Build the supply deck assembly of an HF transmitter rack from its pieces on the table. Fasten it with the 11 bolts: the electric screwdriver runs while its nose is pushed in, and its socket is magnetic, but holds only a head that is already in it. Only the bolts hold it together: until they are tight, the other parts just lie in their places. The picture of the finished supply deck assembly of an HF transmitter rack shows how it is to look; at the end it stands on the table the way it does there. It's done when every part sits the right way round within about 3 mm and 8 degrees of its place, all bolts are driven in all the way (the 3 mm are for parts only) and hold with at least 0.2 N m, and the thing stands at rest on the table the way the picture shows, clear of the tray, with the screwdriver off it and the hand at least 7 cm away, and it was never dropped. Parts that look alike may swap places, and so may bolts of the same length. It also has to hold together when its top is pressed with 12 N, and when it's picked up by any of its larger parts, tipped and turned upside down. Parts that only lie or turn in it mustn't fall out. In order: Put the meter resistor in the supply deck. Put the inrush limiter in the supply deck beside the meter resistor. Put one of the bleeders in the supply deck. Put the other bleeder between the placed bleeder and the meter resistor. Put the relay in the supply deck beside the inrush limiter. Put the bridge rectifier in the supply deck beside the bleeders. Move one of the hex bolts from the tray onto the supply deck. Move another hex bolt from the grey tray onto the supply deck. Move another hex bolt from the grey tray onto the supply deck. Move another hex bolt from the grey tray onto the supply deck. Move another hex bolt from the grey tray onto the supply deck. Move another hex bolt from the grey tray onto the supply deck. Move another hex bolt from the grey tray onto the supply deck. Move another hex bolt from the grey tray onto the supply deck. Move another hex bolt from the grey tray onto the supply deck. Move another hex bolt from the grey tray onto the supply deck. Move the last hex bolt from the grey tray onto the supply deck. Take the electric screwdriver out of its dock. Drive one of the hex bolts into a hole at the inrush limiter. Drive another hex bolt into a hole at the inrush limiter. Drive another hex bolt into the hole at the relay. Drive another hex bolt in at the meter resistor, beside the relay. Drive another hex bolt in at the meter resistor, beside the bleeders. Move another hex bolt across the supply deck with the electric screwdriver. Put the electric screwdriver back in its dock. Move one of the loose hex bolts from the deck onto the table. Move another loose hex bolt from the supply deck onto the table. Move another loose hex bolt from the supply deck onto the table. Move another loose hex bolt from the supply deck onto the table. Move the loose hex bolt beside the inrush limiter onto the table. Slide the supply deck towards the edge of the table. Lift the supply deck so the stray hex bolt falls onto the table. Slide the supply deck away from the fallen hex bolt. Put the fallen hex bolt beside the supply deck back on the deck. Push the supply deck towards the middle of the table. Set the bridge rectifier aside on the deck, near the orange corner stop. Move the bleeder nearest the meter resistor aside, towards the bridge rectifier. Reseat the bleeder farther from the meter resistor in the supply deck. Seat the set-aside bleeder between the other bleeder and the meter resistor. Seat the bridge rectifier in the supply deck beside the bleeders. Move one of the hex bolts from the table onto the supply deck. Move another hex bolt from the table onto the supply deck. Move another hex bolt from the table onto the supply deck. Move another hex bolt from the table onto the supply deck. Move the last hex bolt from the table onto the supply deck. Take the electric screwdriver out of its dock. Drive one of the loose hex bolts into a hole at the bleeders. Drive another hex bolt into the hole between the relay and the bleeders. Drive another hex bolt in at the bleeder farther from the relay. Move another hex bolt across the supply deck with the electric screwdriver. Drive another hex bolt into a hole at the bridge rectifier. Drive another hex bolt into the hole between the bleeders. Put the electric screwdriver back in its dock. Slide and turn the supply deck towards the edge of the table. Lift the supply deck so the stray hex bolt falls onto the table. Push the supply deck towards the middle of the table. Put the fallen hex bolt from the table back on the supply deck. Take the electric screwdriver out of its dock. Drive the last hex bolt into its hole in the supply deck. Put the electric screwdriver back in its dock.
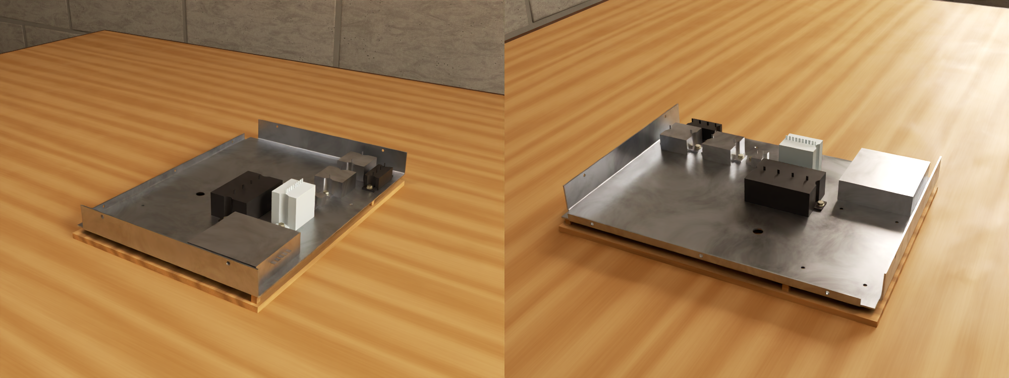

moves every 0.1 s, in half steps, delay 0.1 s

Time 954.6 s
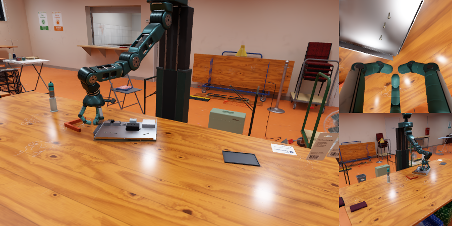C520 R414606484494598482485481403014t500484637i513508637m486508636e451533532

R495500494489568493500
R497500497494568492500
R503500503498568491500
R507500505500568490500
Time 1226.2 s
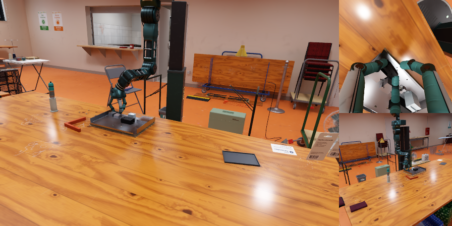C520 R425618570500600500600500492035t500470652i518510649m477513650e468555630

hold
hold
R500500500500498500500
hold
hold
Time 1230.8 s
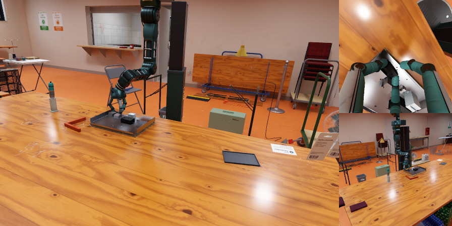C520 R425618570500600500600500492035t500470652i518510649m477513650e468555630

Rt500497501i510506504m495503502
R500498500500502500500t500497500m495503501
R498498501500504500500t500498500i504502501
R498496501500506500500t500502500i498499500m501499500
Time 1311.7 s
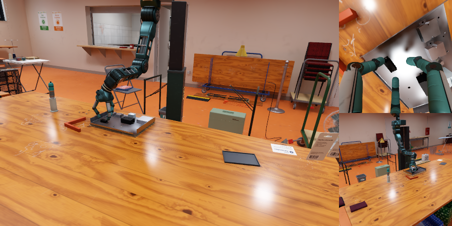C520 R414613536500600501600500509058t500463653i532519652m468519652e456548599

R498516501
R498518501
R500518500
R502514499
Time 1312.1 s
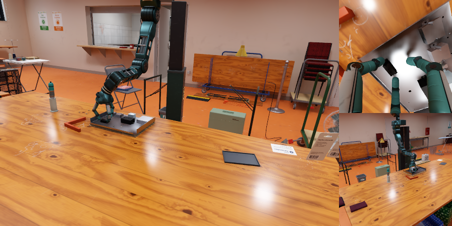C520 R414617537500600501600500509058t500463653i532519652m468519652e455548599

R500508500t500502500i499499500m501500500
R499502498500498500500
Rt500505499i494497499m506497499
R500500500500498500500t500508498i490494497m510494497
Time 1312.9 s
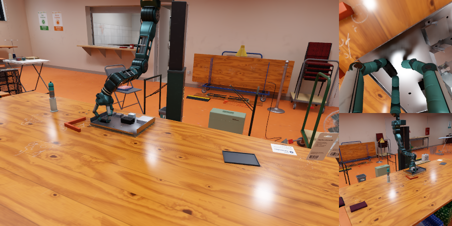C520 R414618536500600501599500511042t500468652i520512650m472516652e455548598

hold
R500500500498498501500
R500500500498496501500
hold
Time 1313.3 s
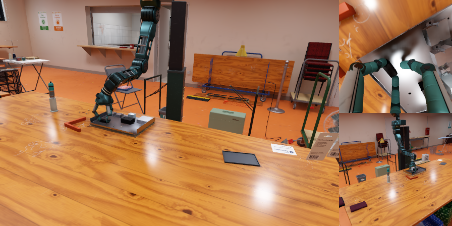C520 R413618536499600500599501513040t500468652i518510649m472516652e455548599

R500500500
hold
hold
hold
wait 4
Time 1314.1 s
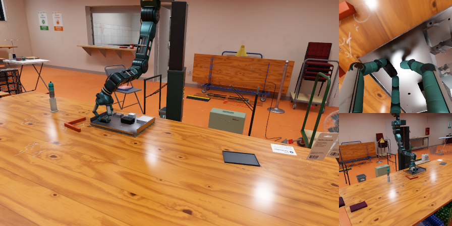C520 R413618536499600500599501514040t500468652i518510649m472516652e455548599

hold
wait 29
Rt500507498i501501500m508495497
R500498500t500503499i506503502m504498499
R500498500500502500500t500499500i510506503m499500500
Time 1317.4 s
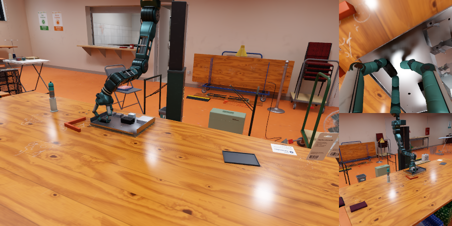C520 R413618536499600500599501514040t500468652i518511649m472516652e455548599

R501498502500504500500i507504503m499501501
R500498500500504500500t500502500i499499501m502499500
R500498500t500506499i492495498m507496498
R500498500502500499500t500507498i489494497m509495497
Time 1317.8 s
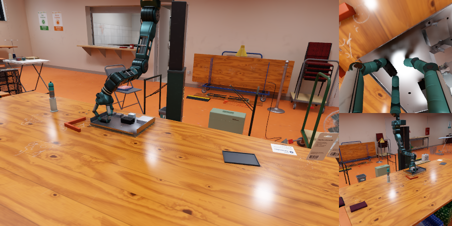C520 R413618536499600500599501512046t500468652i526515652m472516652e455548599

R500500500502498499500t500508498i490494497m510494497
R500500500500496500500i494497498m506496498
Rt500506498i496498498m507496497
R501500502500498500500t500507498i496498499m508495497
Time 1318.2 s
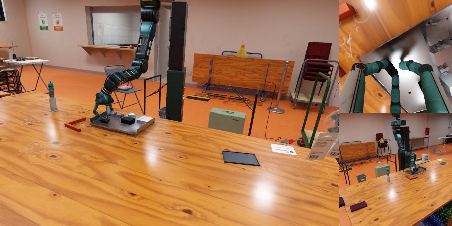C520 R413618536500600501599500513030t500473651i514508649m478513651e455548599

R500500500500498500500
Rt500507498
Rt500508498m509495497
hold
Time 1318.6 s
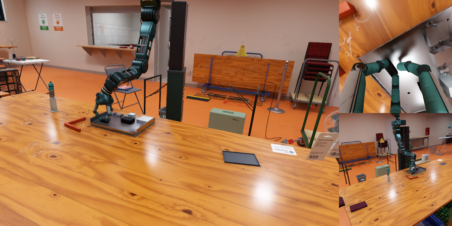C520 R413618536499600501599500514027t500474651i511506648m478513651e455548599

Ri499499500m510494497
hold
Rt500508497m511494496
hold
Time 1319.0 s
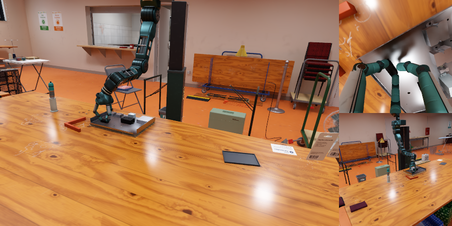C520 R413618536499600501599500514025t500474652i510506648m478513652e455548599

Rt500509497
R498498501
R498490501
R502482499
R502472499
R503464503
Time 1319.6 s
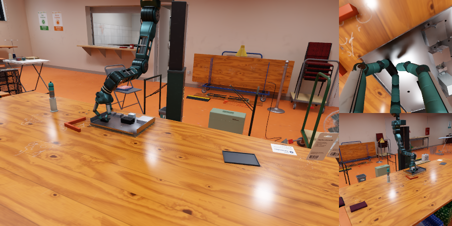C520 R413616536499600501599500514025t500474652i509505648m478513652e456548600

R502460514
R507460530i499500500
R512466552
R520478574
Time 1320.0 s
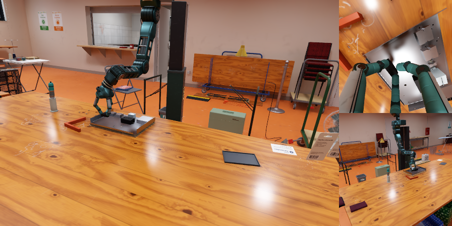C520 R414608539499600500599501514025t500474652i509505648m478513652e457550603

R526492590500502500500
R528500599
R525500599
R523498587502502499500
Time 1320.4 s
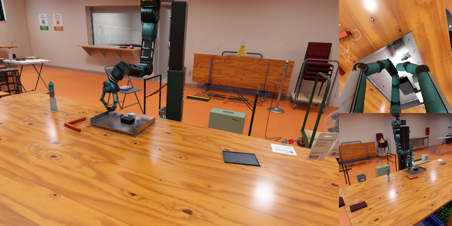C520 R419605557499600500599501514025t500474652i509505648m478513652e463554620

R519498567
R511500545
R505500525
R502500509
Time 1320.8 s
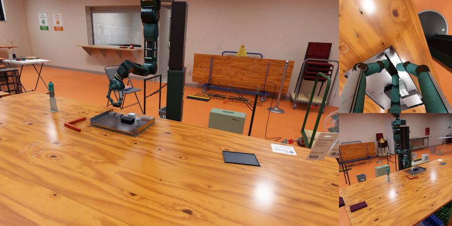C520 R423604572500600500599500513024t500474652i509505648m478513652e469555633

hold
hold
R500500500m511495496
Rm511495496
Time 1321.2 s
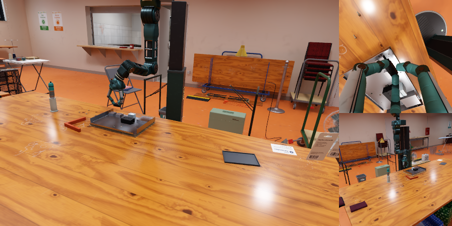C520 R423604573500600501599500513025t500474652i509505648m478513652e470555634

Rm511495496
Rm511495496
Rm511495496
Rm512495496
Rm512495496
Rm512495496
Rm512495495
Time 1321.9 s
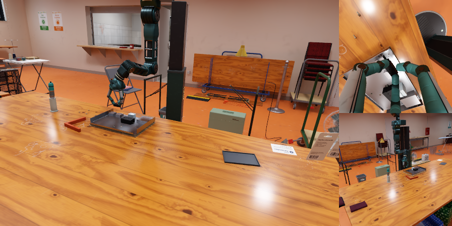C520 R423604573500600501599500513024t500474652i509505648m478513652e470555634

R500502500m512495495
R500508500m512495495
R502518499m512495495
R502526499m512495495
R502532499m512495495
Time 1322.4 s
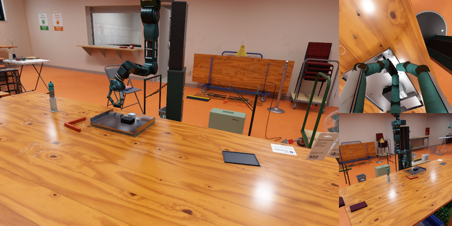C520 R424606573500600501599500513024t500474652i509505648m478513652e470555634

R500536500m512495495
R500536500m512495496
R501530502m512495496
R503520500m512495495
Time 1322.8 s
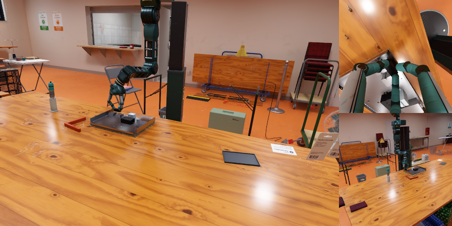C520 R424614573500600501599500513024t500474652i509505648m478513652e470555634

R503512500m512495495
Rm512495495
Rm512495495
Rm512495495
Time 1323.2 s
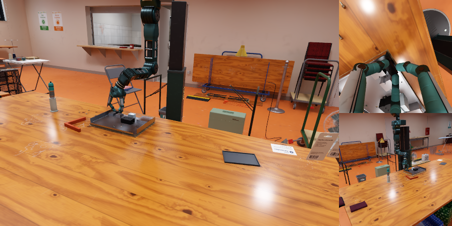C520 R424616573500600501599500513024t500474652i509505648m478513652e470555635

Rm512495495
Rm512495495
Rm512495495
Rm512495495
Rm512495495
Rm512495495
Rt500508498m512495495
R499504498m512495495
R497506497m512495495
R499506496m511496496
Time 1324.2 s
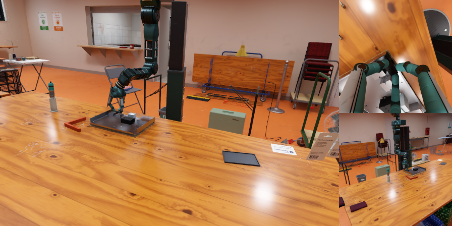C520 R424617573500600501599500513024t500474653i509505648m478512652e470555634

Rt500508497i501501500m510496496
R504504499t500507497m510497496
R506504501i502501501m509497497
R505504503t500508497i501500500m510496496
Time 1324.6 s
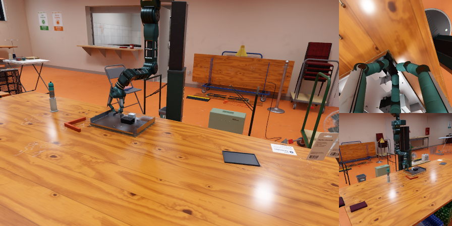C520 R424617572499600500599501512025t500473652i510506648m479512651e470555634

R502506506t500509497i499499500m510496496
R499506506m511496496
R497506505i499499499m511496496
R497506503m511495496
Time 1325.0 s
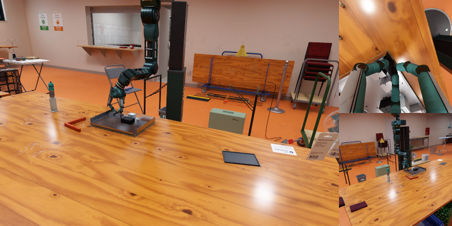C520 R424618573499600500599501513024t500474652i509505648m478512651e470555635

R497504500m511495496
R499502496t500507498i499500500m511496496
R499502493m511496496
R501502494m511496496
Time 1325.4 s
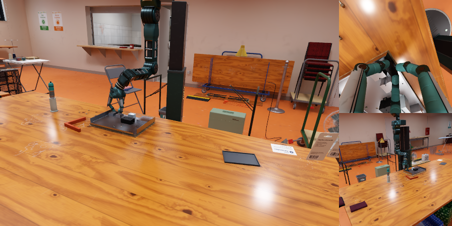C520 R424618572500600501599500513022t500476652i508505647m480512651e470555634

R502502496m510496496
R503502497i501501501m507496498
R504502502t500505499i503502502m505497499
R501502504t500504499i504502502m503498499
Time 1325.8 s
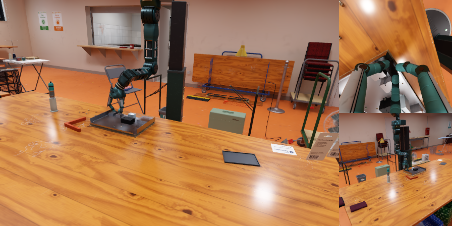C520 R424618572500600501599500513020t500476652i509505648m481511651e470555634

R498504504t500503499i504502502m502499499
R498504501t500502499i504502502m501499500
R500502500t500501500i504502502m501499500
Rm501499500
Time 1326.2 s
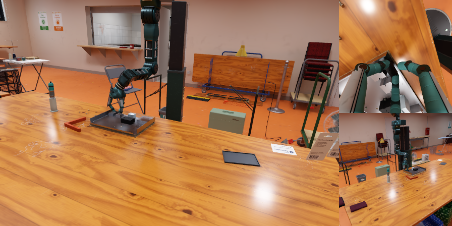C520 R424618572499600500599500513025t500477652i513508650m480512652e470555634

hold
hold
hold
Rt500501500m501500500
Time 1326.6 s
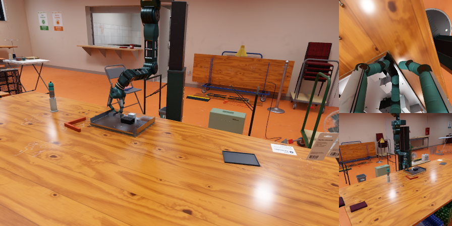C520 R424618572499600500599500513027t500476652i515509651m479512652e470555634

Ri501501501
hold
Rt500501500
hold
R500504500
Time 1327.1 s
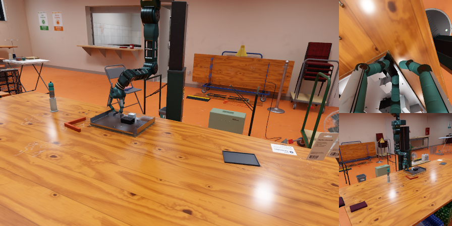C520 R424618573500600500599500513028t500476653i516509652m479512652e470555634

hold
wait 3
Ri503502500
Ri501500500
hold
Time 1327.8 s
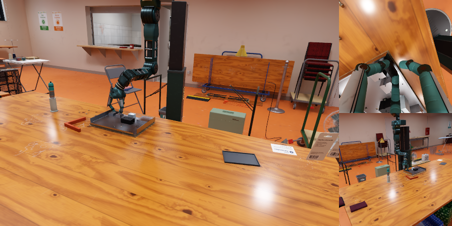C520 R424618573499600500599501513028t500476653i517510652m479512652e470555634

Ri499499500
hold
hold
hold
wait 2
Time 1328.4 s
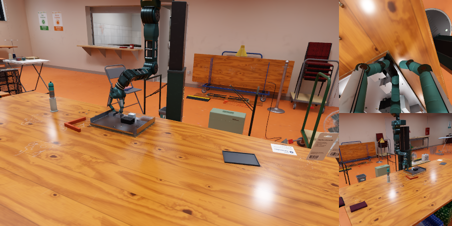C520 R424618573499600500599501513028t500476653i517510652m479512652e470555634

Rt500500499i501501500m501500500
Rt500498500i504502500m499501500
Rt500497500i506504500m498501500
Ri506503500m497502500
R500502500
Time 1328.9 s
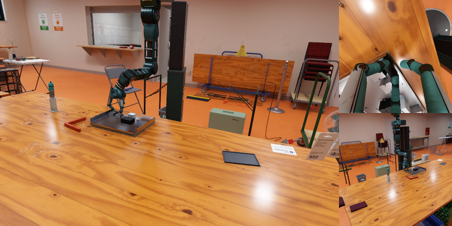C520 R424618573500600500599500513032t500475652i520511652m478513652e470555634

Rt500497500i503502500m498501501
R500502500t500497500m497501501
R501500502t500497500i502501500
R501498502t500496500i503502500m496502500
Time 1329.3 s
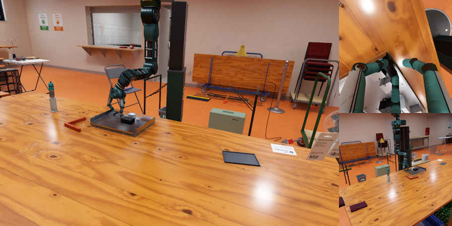C520 R424618573500600500599500513039t500472652i524514652m476514652e470555634

hold
R498498501t500499500m497502500
Rm499500500
R500496500
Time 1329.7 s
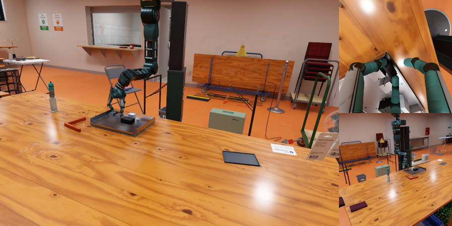C520 R424618573500600501599500513046t500469652i527516652m472516652e470555635

R500492500
R500482500
R501472502
R502464499
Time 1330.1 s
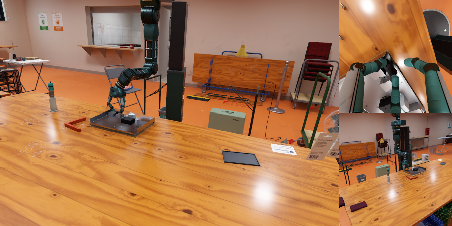C520 R424616573500600501599500513047t500469652i527516652m472516652e470555635

R500460497
R499464496
R499474498
R500486500
